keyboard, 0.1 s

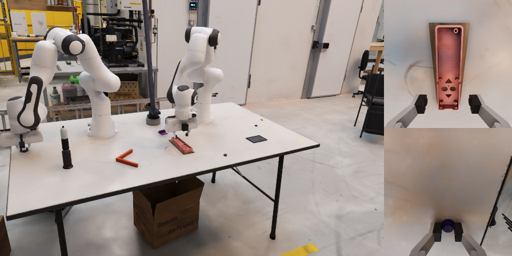R -863 730 1418, 0 100 0, -88 0 -47, 18. L -28 671 1571, 0 100 0, 88 0 47, 62. Camera 746, 2 37 93, 100 -5 0

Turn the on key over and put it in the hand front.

R> r2 x18 L> d1 r2 s1 q1 x34
